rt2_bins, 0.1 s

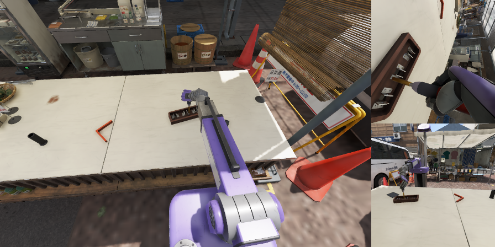R 775 74 921, 64 -30 -71, 29 95 -13, 9, tips 15 35 121, 22 62 123, 4 56 122, -12 55 120, -27 57 107. Base. Head -5 54. Camera 30 165 1653, 58 -5 -81, -9 -100 0

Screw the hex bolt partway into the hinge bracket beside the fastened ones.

0 128 128 128 130 128 128 255 128 128 128 128 128 128 128 128 128 128 128 128 128 128 128 128 128 128 128 128
